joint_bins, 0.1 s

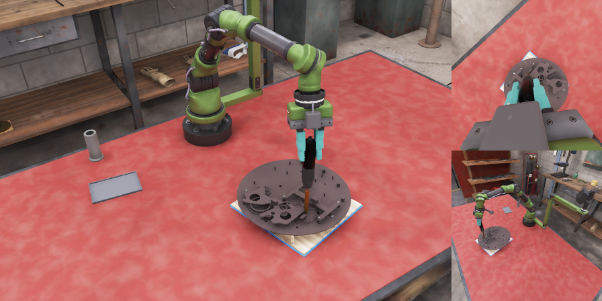R joints 8 34 19 63 -44 88 11, 546 -1 245, 21 -10 -97, -45 -89 0, 28. Camera 1238 -579 917, -72 37 -59, 50 87 -6

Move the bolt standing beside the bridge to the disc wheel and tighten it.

130 128 129 129 130 126 128 0
